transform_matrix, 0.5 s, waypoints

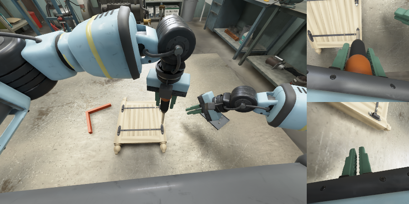R 473 -202 833, 31 60 -74, 76 32 57, 7. L 428 -67 967, 0 0 -100, -32 -95 0, 37. Base. Head -5 52. Camera 200 -6 1271, 61 -5 -79, -9 -100 0
right matrix: -0.577 0.757 0.307 0.473 0.737 0.319 0.596 -0.202 0.353 0.570 -0.742 0.833; gripper: 0.007
left matrix: 0.946 -0.324 0.000 0.428 -0.324 -0.946 0.000 -0.067 0.000 0.000 -1.000 0.967; gripper: 0.037
base: 0.000 0.000 0.000
head: -0.087 0.906

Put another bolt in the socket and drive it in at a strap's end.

right matrix: -0.881 0.375 0.290 0.468 0.467 0.789 0.399 -0.262 -0.079 0.487 -0.870 0.828; gripper: 0.009
left matrix: 0.946 -0.323 0.000 0.428 -0.323 -0.946 0.000 -0.067 0.000 0.000 -1.000 0.968; gripper: 0.000
